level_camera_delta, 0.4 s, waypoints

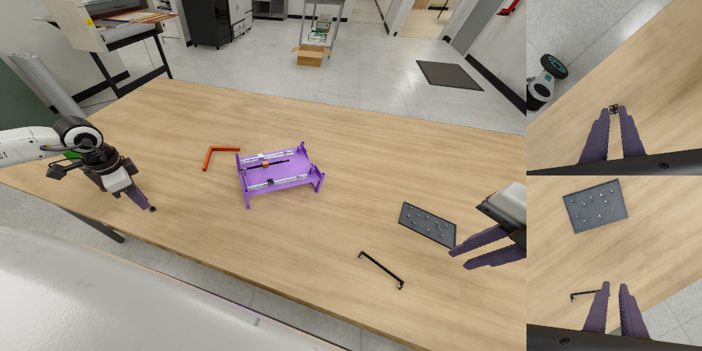R 410 389 114, 0 100 0, 49 0 -87, 17. L -373 488 304, 1 100 0, -64 0 77, 17. Base. Head 18 50. Camera 538, 0 76 65, 100 0 0

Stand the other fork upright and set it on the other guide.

L498535497500498500500 B500500500
